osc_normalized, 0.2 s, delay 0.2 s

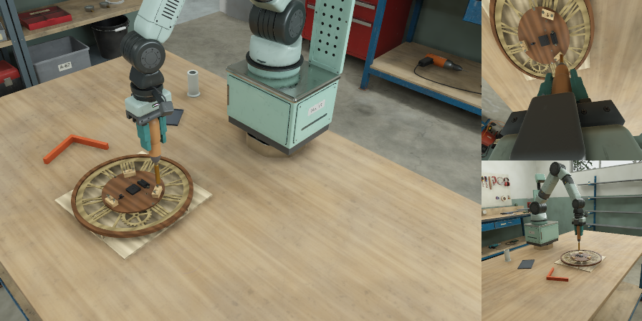R 427 -32 192, 1 0 -100, -100 -2 -1, 34. Camera 889 698 791, -57 -54 -62, -70 71 2

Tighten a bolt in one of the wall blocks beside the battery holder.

[0.000, 0.001, 0.000, 0.000, 0.000, 0.000, 1.00]
